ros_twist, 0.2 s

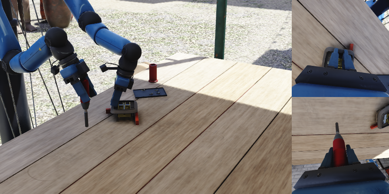R 647 -264 195, 47 9 -88, -19 98 0, 38. L 582 -39 71, -29 -19 -94, -56 83 1, 17. Base. Camera 1517 -1247 740, -50 77 -39, 84 54 -2

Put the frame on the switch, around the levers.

right_twist: {linear: {x: 0.000, y: 0.000, z: 0.000}, angular: {x: 0.00, y: 0.00, z: 0.00}}
right_gripper: {position: 0.028}
left_twist: {linear: {x: 0.000, y: 0.000, z: 0.000}, angular: {x: 0.00, y: 0.00, z: 0.00}}
left_gripper: {position: 0.032}
cmd_vel: {linear: {x: 0.000, y: 0.000}, angular: {z: 0.00}}
